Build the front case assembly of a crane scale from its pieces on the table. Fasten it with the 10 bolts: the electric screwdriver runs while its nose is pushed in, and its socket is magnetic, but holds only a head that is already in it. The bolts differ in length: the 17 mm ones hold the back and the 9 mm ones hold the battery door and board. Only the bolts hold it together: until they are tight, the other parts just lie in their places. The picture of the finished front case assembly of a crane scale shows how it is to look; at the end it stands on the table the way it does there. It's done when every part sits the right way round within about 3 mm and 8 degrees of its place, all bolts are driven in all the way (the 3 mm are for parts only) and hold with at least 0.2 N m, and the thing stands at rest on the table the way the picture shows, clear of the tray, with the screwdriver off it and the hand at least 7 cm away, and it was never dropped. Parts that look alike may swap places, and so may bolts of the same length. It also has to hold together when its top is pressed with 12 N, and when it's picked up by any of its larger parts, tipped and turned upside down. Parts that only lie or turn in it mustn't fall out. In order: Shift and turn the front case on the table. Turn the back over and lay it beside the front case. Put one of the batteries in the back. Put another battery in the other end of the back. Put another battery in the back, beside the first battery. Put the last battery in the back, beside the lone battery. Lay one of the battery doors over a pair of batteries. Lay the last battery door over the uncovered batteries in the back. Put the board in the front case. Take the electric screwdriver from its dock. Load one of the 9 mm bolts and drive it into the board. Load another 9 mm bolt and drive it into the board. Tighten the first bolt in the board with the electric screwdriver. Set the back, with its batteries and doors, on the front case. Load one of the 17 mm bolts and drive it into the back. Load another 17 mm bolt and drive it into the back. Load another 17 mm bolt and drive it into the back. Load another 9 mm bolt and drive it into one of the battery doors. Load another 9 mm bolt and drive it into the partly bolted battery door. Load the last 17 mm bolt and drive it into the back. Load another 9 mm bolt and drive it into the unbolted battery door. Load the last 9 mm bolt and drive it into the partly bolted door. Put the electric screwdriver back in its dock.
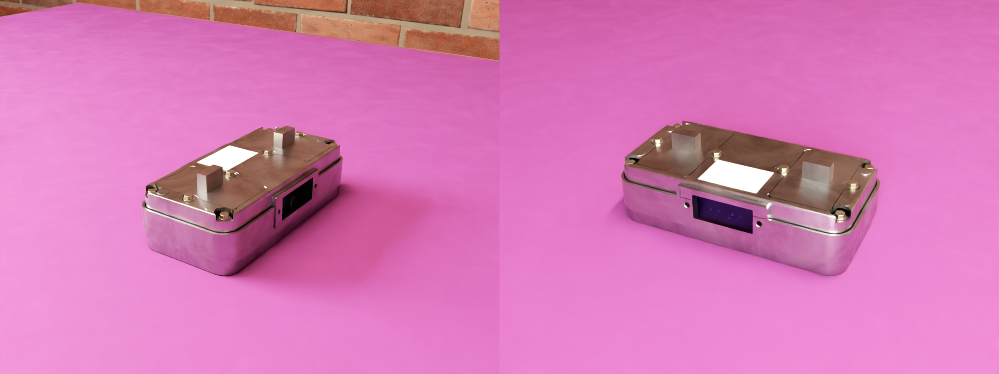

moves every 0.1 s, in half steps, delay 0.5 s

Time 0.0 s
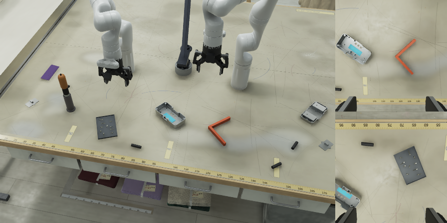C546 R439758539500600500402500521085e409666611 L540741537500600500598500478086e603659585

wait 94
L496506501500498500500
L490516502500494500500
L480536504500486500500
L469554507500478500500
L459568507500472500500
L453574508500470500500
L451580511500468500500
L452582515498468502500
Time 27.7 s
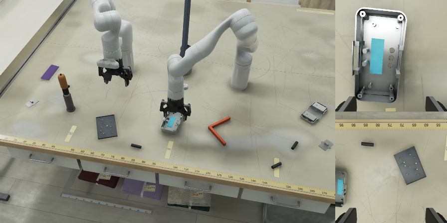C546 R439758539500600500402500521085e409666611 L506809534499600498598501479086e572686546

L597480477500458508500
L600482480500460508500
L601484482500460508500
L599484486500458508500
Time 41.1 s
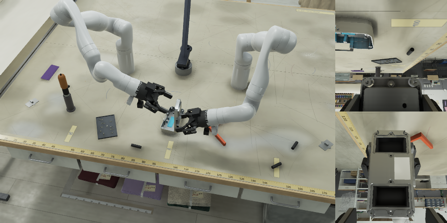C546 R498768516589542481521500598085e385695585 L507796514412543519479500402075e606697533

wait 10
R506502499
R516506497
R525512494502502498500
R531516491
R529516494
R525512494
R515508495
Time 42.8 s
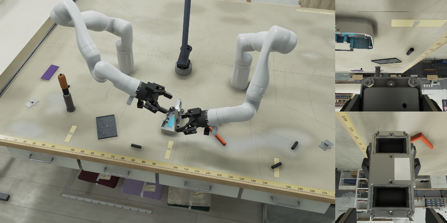C546 R498768516589542481521500598085e385695585 L507796514412543519479500402075e606697533

hold
hold
R500500502500500500475
hold
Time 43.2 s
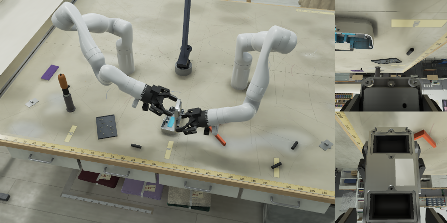C546 R504771514589541481522499598085e387699581 L507796514412543519479500402075e606697533

hold
hold
hold
hold
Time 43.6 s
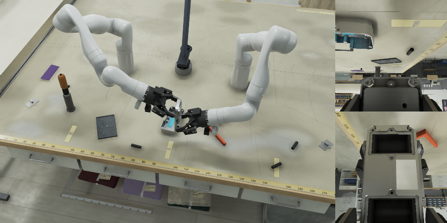C546 R506772514589542480522499598085e388700579 L507796514412543519479500402075e606697533

hold
hold
hold
hold
hold
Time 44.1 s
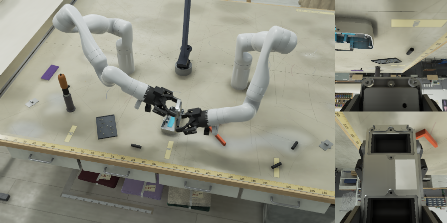C546 R506772514589541480522499598074e388700579 L507796514412543519479500402075e607698533

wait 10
L500500500500500500514
hold
hold
L500500500
hold
hold
hold
hold
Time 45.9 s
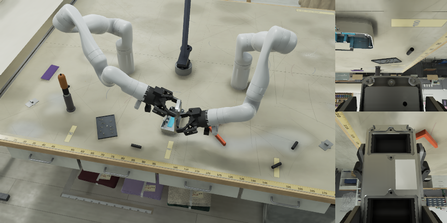C546 R506772514589542480522499598074e388700579 L507796514412543519479500402086e606698533

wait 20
L502498500
L510496498
L521490493
L541482489
R500500502500500502500 L558474485498500498500
R500502510501500506500 L575480477492502492500
R502506526505500513500 L582488474485508487500
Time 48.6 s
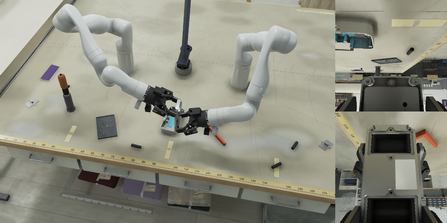C546 R506772514589542480522499598074e388700579 L507796514412543519479500402086e606697533

R503516551509500525500 L589504466477512480500
R503524571514500534500 L596516461474514475477
R501528580517502539500 L594518461473516471500
R497528580517502541500 L594516461473516471500
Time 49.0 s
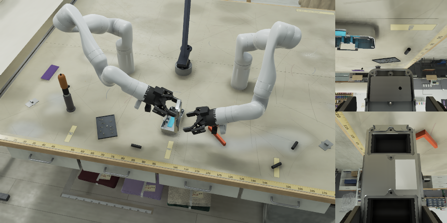C546 R506772514588542480522499598074e388699579 L517792512412544518479499402086e610694536

R498526576515502542500 L590516464475518471500
R499526570513502540500 L592520463475520471500
R498524568512502538500 L592518463477520470500
R500524566512502536500 L594518461477522468500e493492508
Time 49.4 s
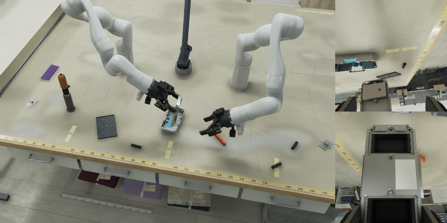C546 R506777528576563485523495597074e405681589 L539794504424562516468485406085e612687543

R503524563512502534500 L592516461479524468500
R505528560512502534500 L594516461479524468500
R507530560510502535500 L596516463481524467500
R509532559510502537500 L600516460483524467500
